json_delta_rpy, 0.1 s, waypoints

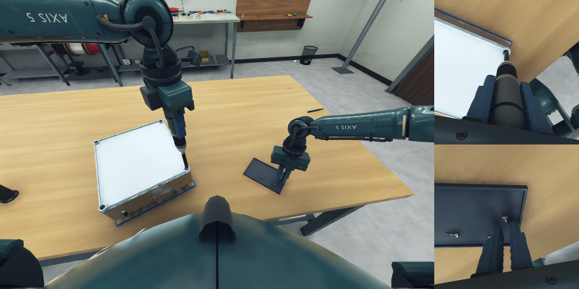R 399 -233 24, -31 10 -94, -32 -95 0, 10. L 389 97 283, -1 0 -100, -76 -64 0, 29. Base. Head 0 48. Camera 109 0 536, 67 0 -74, 0 -100 0

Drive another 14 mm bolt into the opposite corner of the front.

{"right": {"position": {"x": 1.0, "y": 0.0, "z": -6.0}, "rotation": {"roll": 0.0, "pitch": -0.1, "yaw": 0.2}}, "left": {"position": {"x": 0.0, "y": 0.0, "z": -2.0}, "grip": 0.14}, "base": {"forward": 0.0, "left": 0.1, "turn_left": 0.0}}
